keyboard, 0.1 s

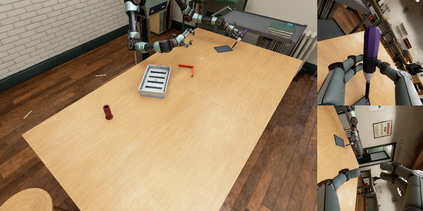R 240 602 1252, 87 -4 49, 3 -99 -13, 40, tips 0 -29 129, 12 28 131, -12 28 131. L 747 777 1622, 75 34 -56, -16 -73 -66, 24, tips 0 20 145, 12 -21 146, -12 -21 146. Base. Camera 877, -1 72 69, 100 1 0

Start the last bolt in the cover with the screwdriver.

L> a3 f3 s2 x15
